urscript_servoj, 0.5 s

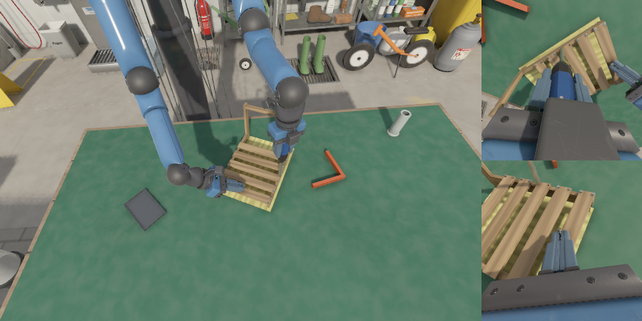R joints 8 26 44 56 -65 84, 627 -122 74, 33 72 -61, 91 -42 0, 2. L joints -18 48 47 1 -95 10, 660 31 211, -1 0 -100, -13 -99 0, 34. Torso joints 760. Base. Camera 994 -290 802, -52 26 -81, 53 85 -6
servoj([0.1373, 0.4526, 0.7702, 0.9830, -1.1281, 1.4636]) # right
rq_move(250) # right
servoj([-0.3061, 0.8295, 0.8162, 0.0095, -1.6524, 0.1731]) # left
rq_move(163) # left
set_torso([0.760])
set_base([0.000, 0.000, 0.0000])

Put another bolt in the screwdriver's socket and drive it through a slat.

servoj([0.1370, 0.4580, 0.7587, 0.9837, -1.1261, 1.4599]) # right
rq_move(244) # right
servoj([-0.3071, 0.8279, 0.8032, 0.0067, -1.6351, 0.1739]) # left
rq_move(192) # left
set_base([0.000, 0.000, 0.0002])
